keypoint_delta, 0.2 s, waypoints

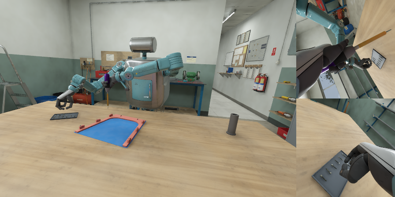R -534 309 844, 14 97 -19, -85 2 -53, 0, tips 18 37 106, 18 57 108, 6 43 74. L -314 145 866, -84 38 -40, 42 -3 -91, 0, tips 66 -95 79, 21 -30 75, 5 -28 62. Base. Camera 353, 1 24 97, 100 -4 0

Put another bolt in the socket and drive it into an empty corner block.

R500509477476507526476505526t500501500i500500500m500500500 L501498499502503499499503507t498500501i501500493m500496496 B500500500
